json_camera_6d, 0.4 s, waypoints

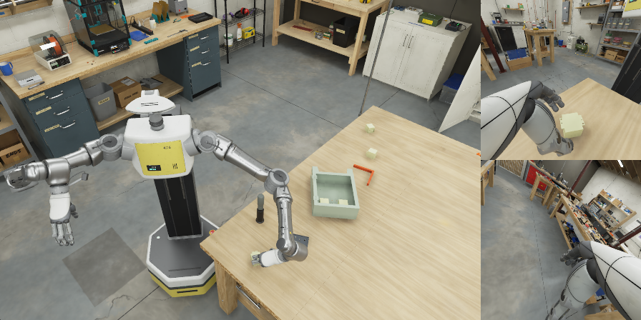R -619 253 1262, 1 73 68, 10 67 -73, 104, tips 9 -10 133, 25 112 135, 7 113 135, -11 113 131. L 110 461 1641, -13 24 96, 93 -32 21, 65, tips 12 -10 134, 26 -91 135, 7 -91 135, -11 -44 71. Base. Camera 1554, -1 -74 -68
{"right": {"position": [-0.619, 0.253, 1.262], "rotation": [0.995, -0.074, 0.065, 0.098, 0.674, -0.732], "gripper": 0.104, "thumb": [0.009, -0.010, 0.133], "index": [0.025, 0.112, 0.135], "middle": [0.007, 0.113, 0.135], "ring": [-0.011, 0.113, 0.131]}, "left": {"position": [0.110, 0.461, 1.641], "rotation": [-0.353, -0.918, 0.178, 0.926, -0.316, 0.207], "gripper": 0.065, "thumb": [0.012, -0.010, 0.134], "index": [0.026, -0.091, 0.135], "middle": [0.007, -0.091, 0.135], "ring": [-0.011, -0.044, 0.071]}, "base": [0.000, 0.000, 0.000]}

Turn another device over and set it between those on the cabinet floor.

{"right": {"position": [-0.619, 0.253, 1.262], "rotation": [0.995, -0.075, 0.065, 0.098, 0.674, -0.732], "gripper": 0.104, "thumb": [0.009, -0.010, 0.133], "index": [0.025, 0.112, 0.135], "middle": [0.007, 0.113, 0.135], "ring": [-0.011, 0.113, 0.131]}, "left": {"position": [0.094, 0.473, 1.633], "rotation": [-0.235, -0.930, 0.282, 0.965, -0.189, 0.181], "gripper": 0.065, "thumb": [0.012, -0.010, 0.134], "index": [0.026, -0.091, 0.135], "middle": [0.007, -0.091, 0.135], "ring": [-0.011, -0.044, 0.071]}, "base": [0.000, 0.000, 0.000]}
